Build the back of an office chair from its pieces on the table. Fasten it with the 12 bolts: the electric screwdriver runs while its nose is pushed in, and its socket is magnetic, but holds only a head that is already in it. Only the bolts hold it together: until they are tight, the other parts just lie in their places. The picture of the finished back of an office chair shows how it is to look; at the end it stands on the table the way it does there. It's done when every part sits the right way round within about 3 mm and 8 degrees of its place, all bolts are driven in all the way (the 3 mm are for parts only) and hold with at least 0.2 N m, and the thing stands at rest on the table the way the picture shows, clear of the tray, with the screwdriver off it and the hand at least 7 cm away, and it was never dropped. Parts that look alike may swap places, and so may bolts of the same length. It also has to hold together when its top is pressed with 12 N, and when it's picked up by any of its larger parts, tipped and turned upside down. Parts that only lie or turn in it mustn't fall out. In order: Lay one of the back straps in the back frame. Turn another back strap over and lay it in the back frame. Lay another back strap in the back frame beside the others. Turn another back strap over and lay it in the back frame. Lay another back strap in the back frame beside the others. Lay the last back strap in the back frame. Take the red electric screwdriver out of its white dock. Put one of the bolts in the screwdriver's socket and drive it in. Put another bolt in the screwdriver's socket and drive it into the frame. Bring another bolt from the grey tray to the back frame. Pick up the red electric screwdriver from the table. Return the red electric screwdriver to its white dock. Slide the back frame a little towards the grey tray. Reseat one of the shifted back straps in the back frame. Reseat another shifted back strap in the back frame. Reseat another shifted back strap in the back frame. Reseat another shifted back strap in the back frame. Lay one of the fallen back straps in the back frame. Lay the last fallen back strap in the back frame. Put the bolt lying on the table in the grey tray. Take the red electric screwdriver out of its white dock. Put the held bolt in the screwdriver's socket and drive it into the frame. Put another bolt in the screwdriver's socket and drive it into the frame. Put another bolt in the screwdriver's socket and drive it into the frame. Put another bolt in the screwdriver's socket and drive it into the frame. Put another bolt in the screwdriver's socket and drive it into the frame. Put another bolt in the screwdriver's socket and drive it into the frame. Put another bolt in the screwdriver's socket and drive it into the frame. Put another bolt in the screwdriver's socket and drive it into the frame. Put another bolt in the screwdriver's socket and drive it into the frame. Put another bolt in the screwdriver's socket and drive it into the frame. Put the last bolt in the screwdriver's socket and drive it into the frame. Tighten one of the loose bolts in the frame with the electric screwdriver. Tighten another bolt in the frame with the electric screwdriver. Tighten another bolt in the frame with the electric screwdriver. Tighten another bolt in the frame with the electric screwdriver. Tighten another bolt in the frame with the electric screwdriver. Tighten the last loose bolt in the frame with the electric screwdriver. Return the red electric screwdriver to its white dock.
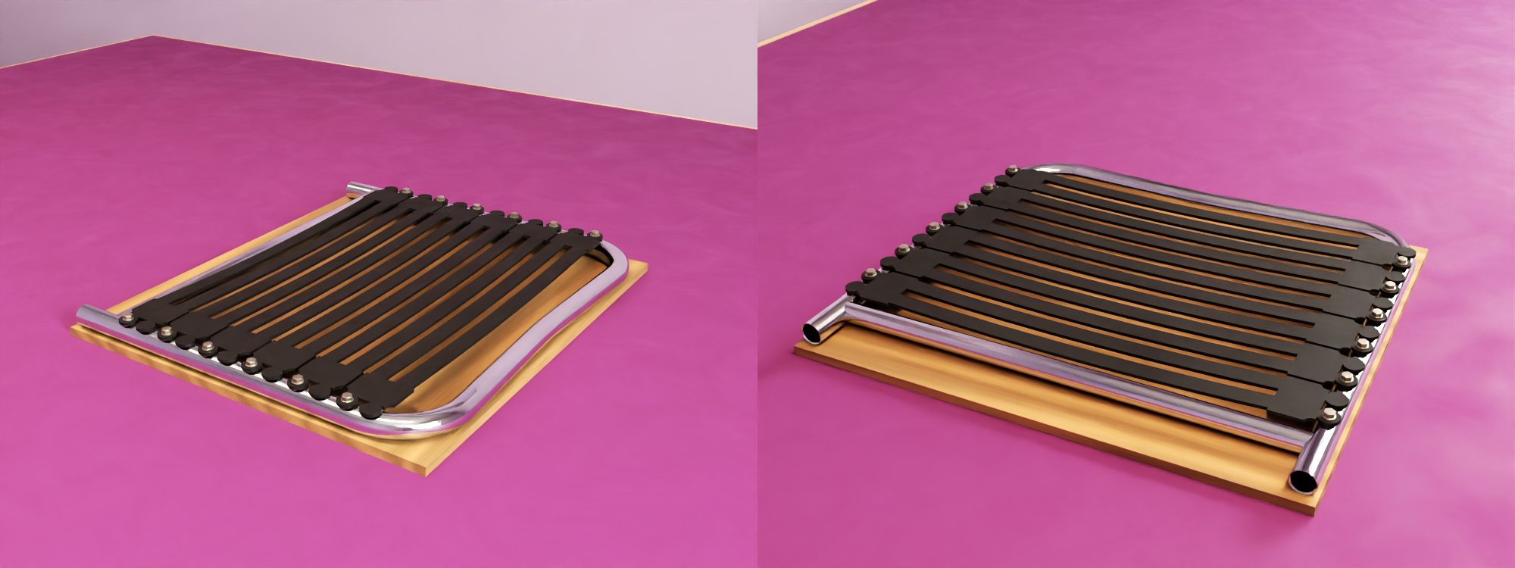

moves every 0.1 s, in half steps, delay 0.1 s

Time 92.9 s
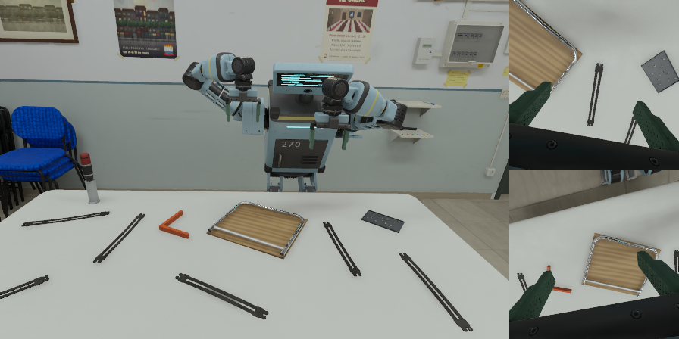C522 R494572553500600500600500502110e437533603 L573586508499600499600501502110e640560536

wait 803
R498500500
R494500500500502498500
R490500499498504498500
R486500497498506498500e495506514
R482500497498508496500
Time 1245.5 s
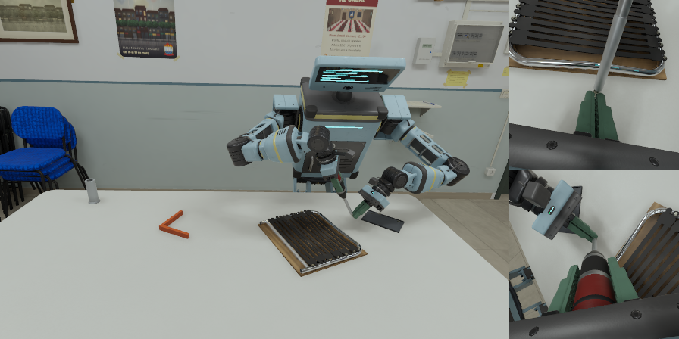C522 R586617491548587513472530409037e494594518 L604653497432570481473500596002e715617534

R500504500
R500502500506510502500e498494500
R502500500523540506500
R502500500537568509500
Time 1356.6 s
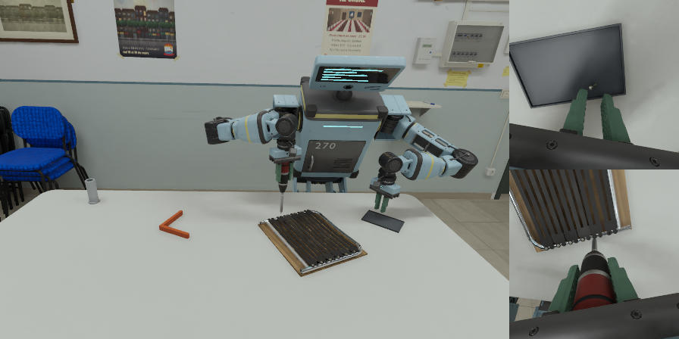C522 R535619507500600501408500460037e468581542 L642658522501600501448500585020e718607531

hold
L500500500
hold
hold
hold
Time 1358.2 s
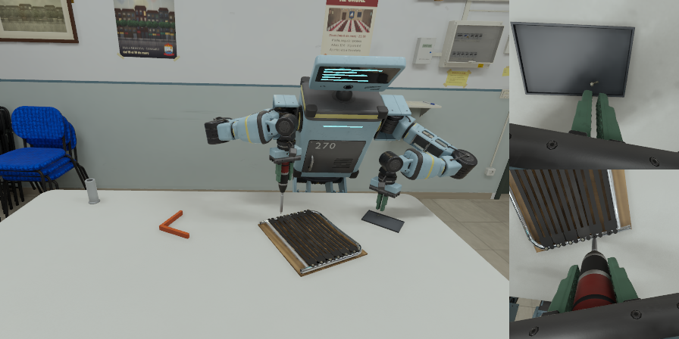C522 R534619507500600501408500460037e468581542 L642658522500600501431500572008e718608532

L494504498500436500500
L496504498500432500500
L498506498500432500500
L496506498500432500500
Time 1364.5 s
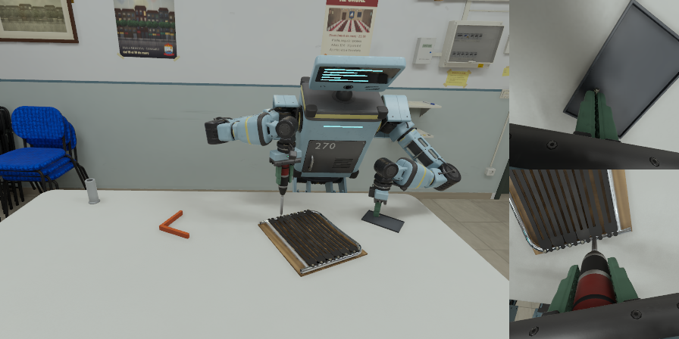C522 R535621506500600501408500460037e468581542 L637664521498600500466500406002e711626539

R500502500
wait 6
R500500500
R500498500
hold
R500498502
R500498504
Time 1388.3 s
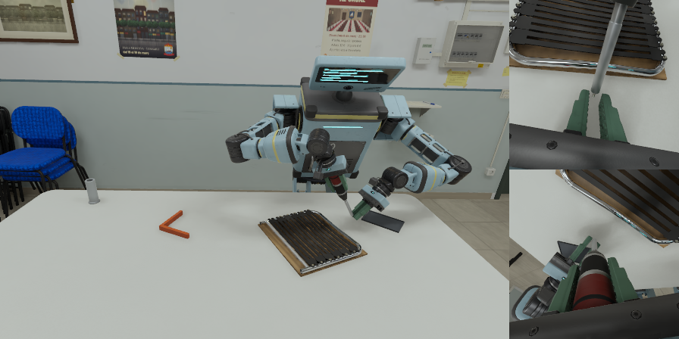C522 R584620491548586514417540539037e492590518 L605653497432571481473499596013e715615533

hold
R498494500 L502502502
R496490498 L502504502
R484486501496496502500 L512504503496504498500e510488503
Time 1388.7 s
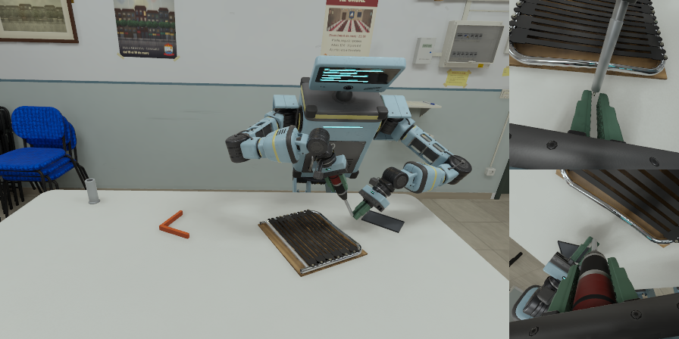C522 R584619491548586514417540539037e492590518 L605653497432571481472499596009e715615533

R468486505492490505500 L528504502491510493500
R446488506489484509500 L548502500487518485500
R427490510485478513500 L566500503480528478500
R413492515483470517500e457474534 L580484500476536472500
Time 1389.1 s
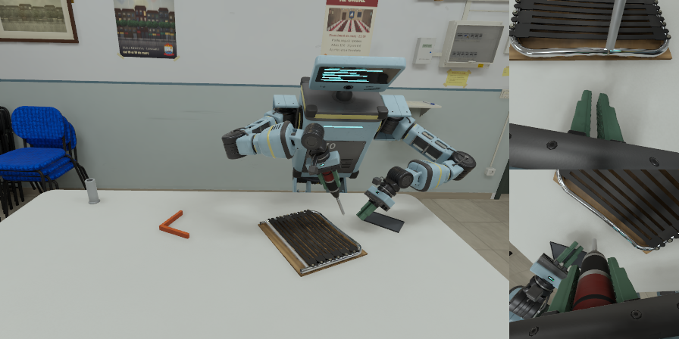C522 R575617491542590512412538528037e488588521 L613654498436575482483509598009e719611534

R403498520482464522500 L590466497473542468500
R400500524482462522500 L590450495475548466500
R398502526482462524500 L584442495477550466500
R398502526484460523500 L578432496477554466500
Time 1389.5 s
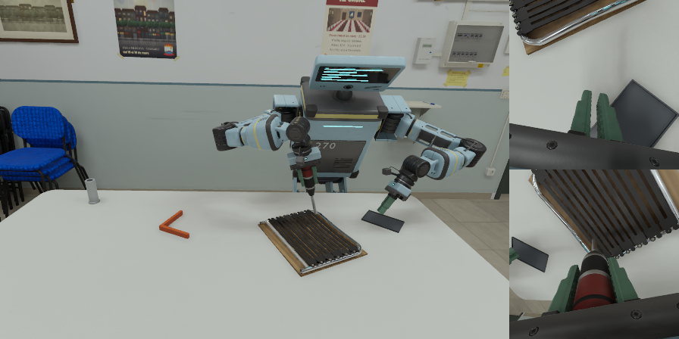C522 R554616496525596507403526498037e478583529 L632645497450585485520528594009e728597538

R400506528488460525500 L576424496481554467500
R410508523490464523500 L574422494485554467500
R423506516491468519500 L574422494485556469500
R441504513495478514500 L574424494489558469500
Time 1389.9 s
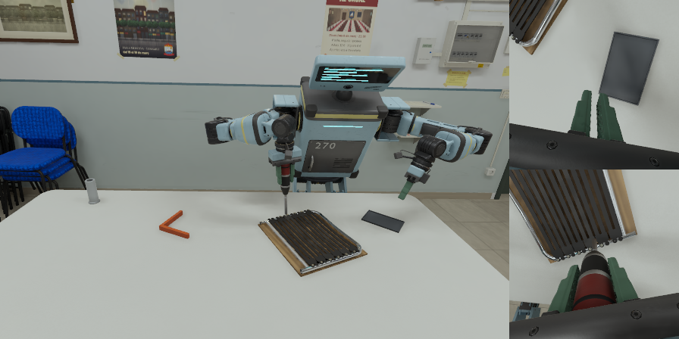C522 R533618501507600502405507468037e469581541 L648629496467594489563530572009e733585540

R461504511499486510500 L572424494492558471500e504452502
R480502506500492506500e493492513 L572424494494558470500
L574424494498558470500
L568428493500554474500
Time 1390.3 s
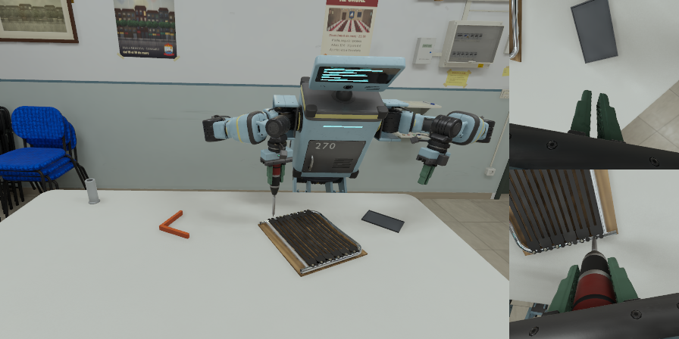C522 R526619502500600501409501459037e465580547 L664612495485599494592516535009e735575541

L560442495502548478500
L544454498503534484500
L530470502503522490500
L516486501502512494500
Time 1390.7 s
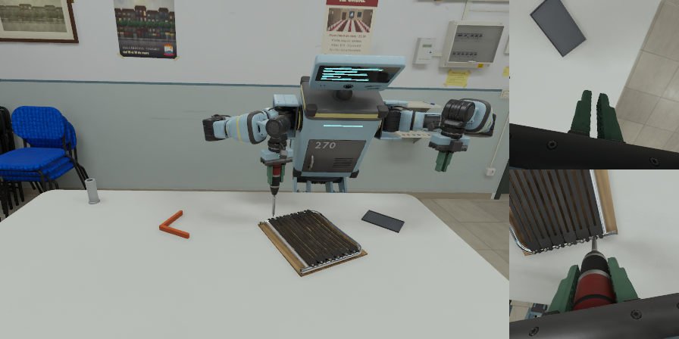C522 R526619502500600501409501459037e465580547 L675600495497600498600503505009e734569542

L506496500
hold
hold
hold
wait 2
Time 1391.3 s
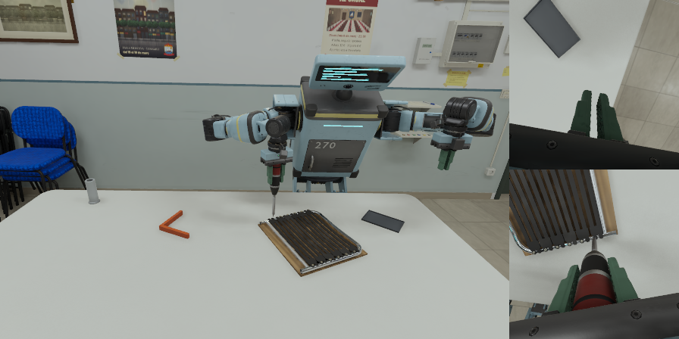C522 R526619502500600501409501459037e465580547 L677599495499600498600501502009e734568542

hold
hold
hold
hold
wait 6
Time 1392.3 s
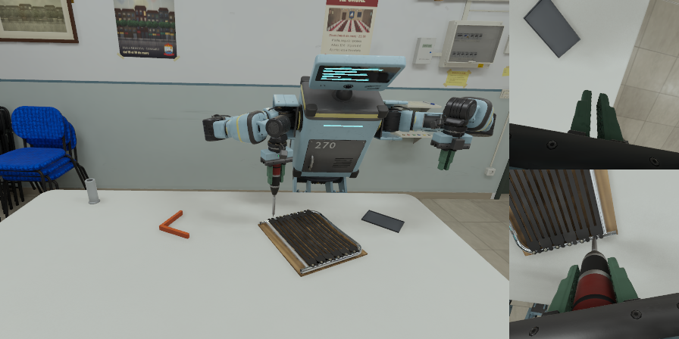C522 R526619502500600501409501459037e465580547 L677599495499600498600501502009e734568542

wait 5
R500498500
R498502498
R496506496
R498508496
R500506498
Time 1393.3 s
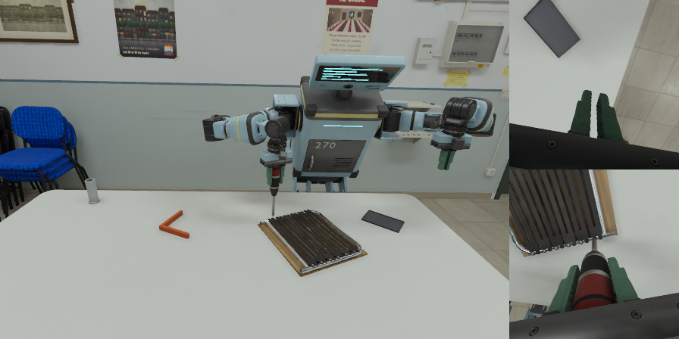C522 R526620502501600501409501459037e465580547 L677599495499600498600501502009e734568542

R502504500
R500502502
hold
hold
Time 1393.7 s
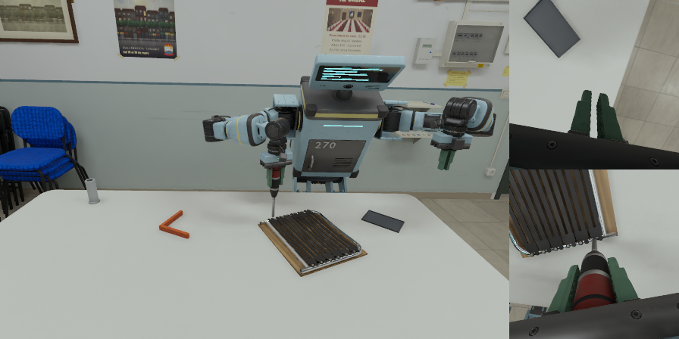C522 R526621502500600501409501459037e465581547 L677599495499600498600501502009e734568542

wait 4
R502500500
R504500502
R504502502
R502502502498500500500
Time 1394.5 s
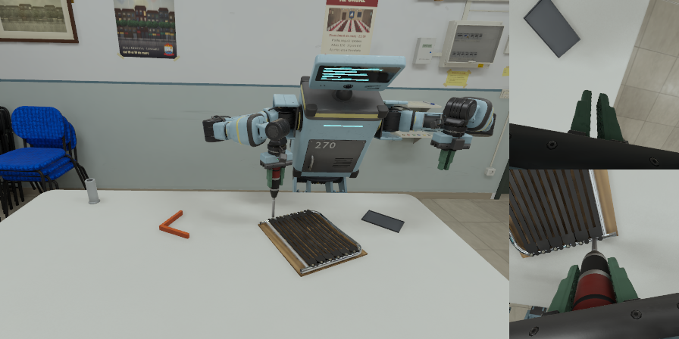C522 R526622502500600501409501459037e465581547 L677599495499600498600501502009e734568542

hold
R500500500
R500502498
hold
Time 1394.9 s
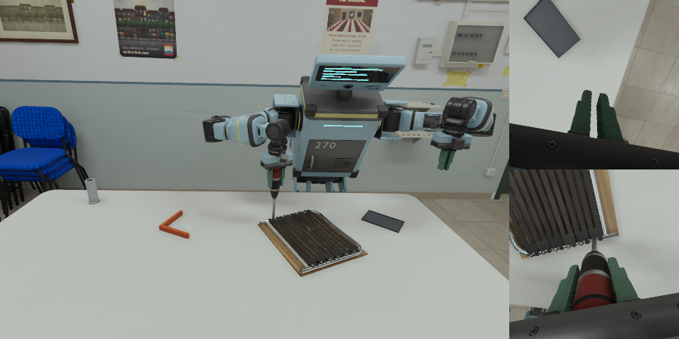C522 R526623502500600500409500459037e465581547 L677599495499600498600501502009e734568542

R500502500
hold
hold
hold
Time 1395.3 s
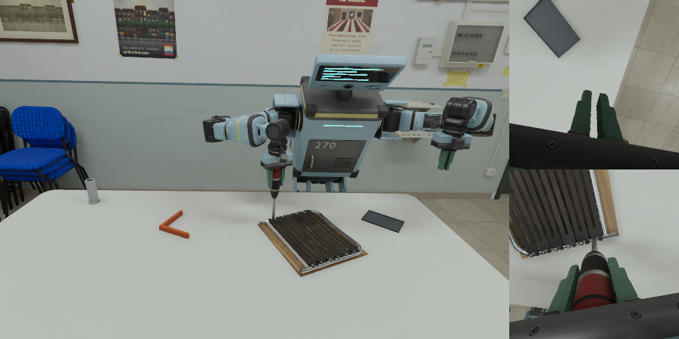C522 R526623502500600501409500459037e465581547 L677599495499600498600501502009e734568542

hold
hold
hold
R500500500
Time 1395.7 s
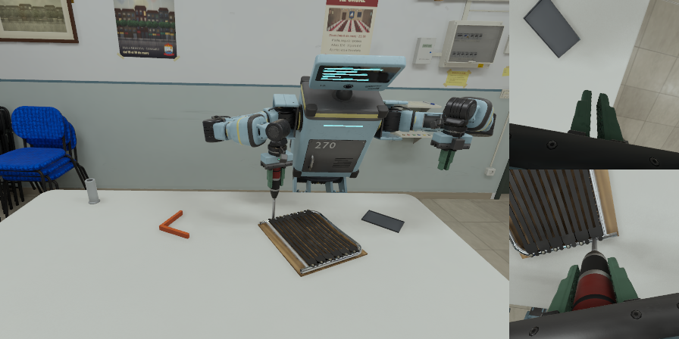C522 R526623502500600500409500459037e465581547 L677599495499600498600501502009e734568542

hold
hold
R502500502
hold
R502502502
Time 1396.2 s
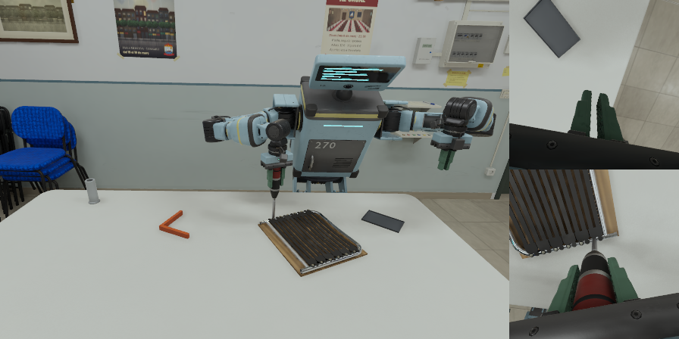C522 R526623502500600500409500459037e465581547 L677599495499600498600501502009e734568542

R500500500
R500500498
hold
hold
R500502500
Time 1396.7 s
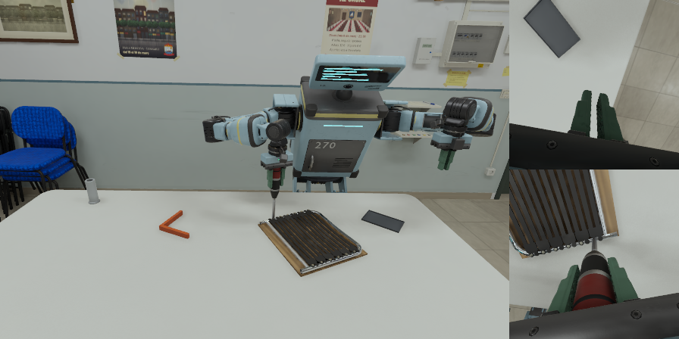C522 R526623502500600501409500459037e465581547 L677599495499600498600501502009e734568542

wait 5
R500504500
R498508500
R498508498
R500506498
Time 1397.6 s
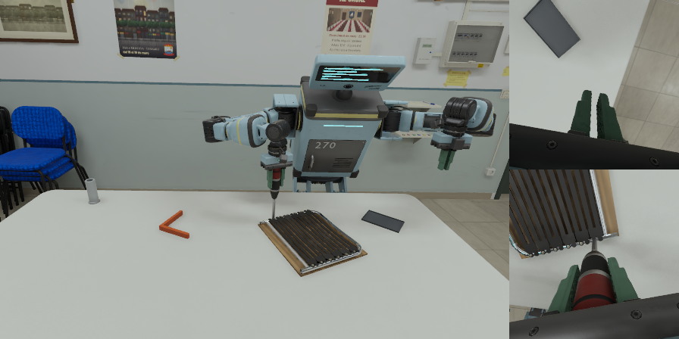C522 R526623502500600500409501459037e465581548 L677599495499600498600501502009e734568542

hold
hold
hold
R500504500
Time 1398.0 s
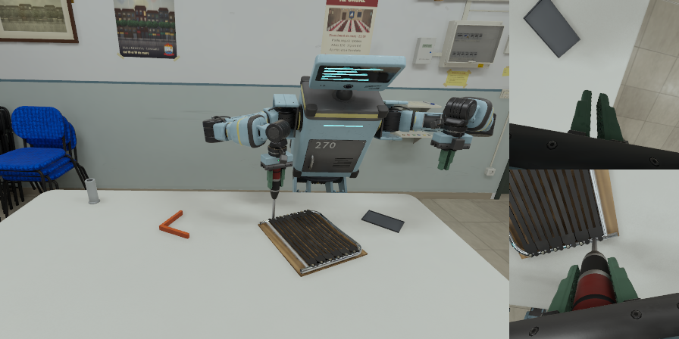C522 R526623502500600501409501459037e465581547 L677599495499600498600501502009e734568542

hold
hold
hold
hold
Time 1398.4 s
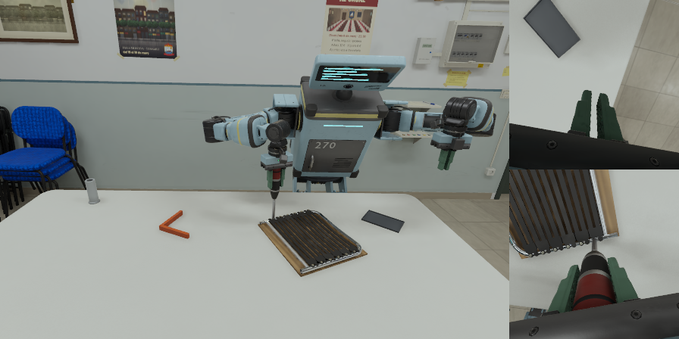C522 R526623502500600500409500459037e465581547 L677599495499600498600501502009e734568542

R498504500
hold
hold
R500506500
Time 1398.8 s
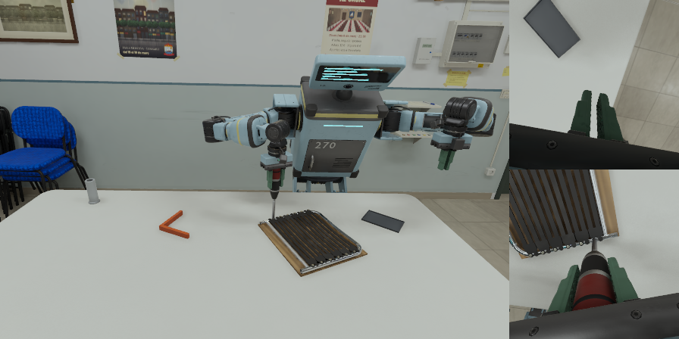C522 R526624502501600500409501459037e465581548 L677599495499600498600501502009e734568542

R500508500
hold
hold
hold
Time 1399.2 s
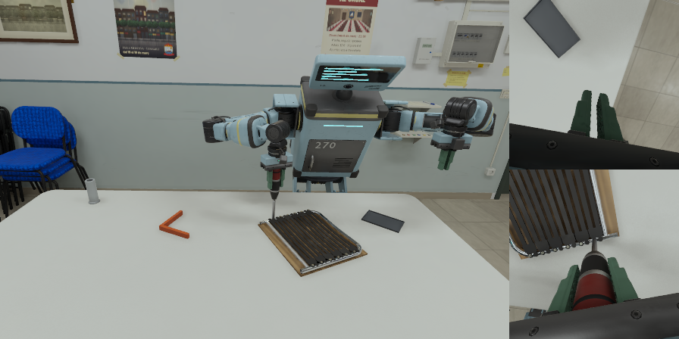C522 R526624502500600500409500459037e465581548 L677599495499600498600501502009e734568542

R500506500
hold
hold
hold
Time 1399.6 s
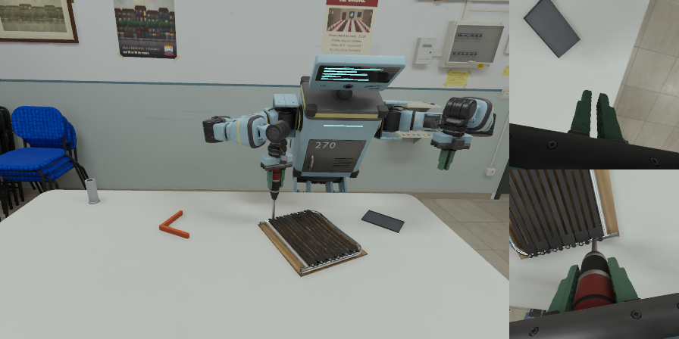C522 R526624502500600500409500459037e465582548 L677599495499600498600501502009e734568542

R498506500
hold
hold
R498506500
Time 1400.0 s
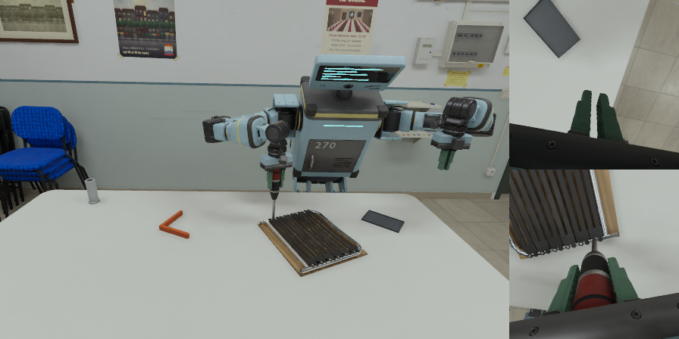C522 R526624502501600500409501459037e465582548 L677599495499600498600501502009e734568542

hold
hold
hold
R500506500
